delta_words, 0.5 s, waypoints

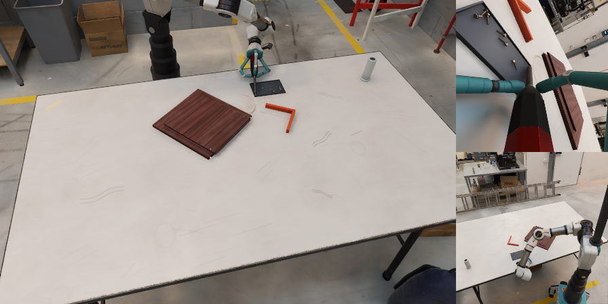R 132 992 1308, -4 27 -96, -87 -49 -10, 17, tips 0 -17 166, 12 6 166, -13 9 166. Base. Camera 1783, 1 76 66, 100 -1 0

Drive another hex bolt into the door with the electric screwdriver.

R up 9 away 8 tipaway 1 close 14t500515491i497498498m512484488 B500500500
